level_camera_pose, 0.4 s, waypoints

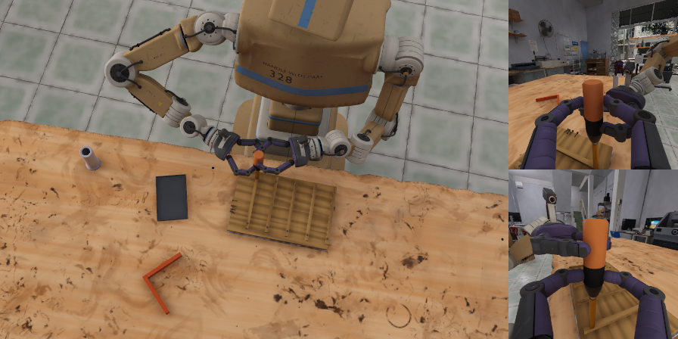R 51 1598 645, 85 2 -53, -53 0 -85, 23, tips 0 -19 130, 0 20 131. L 50 1558 647, -98 0 -21, -21 0 98, 23, tips 0 20 145, 0 -19 144. Base. Camera 1742, 2 93 37, 100 -2 0
R513900411585502447447500415023t500500500i500500500 L512889412402500479479500598023t500500500i500500500 B500500500

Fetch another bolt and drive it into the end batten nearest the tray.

R513900411585502447447501415008t500517490i500474483 L513890412402500479479500598008t500475488i500536481
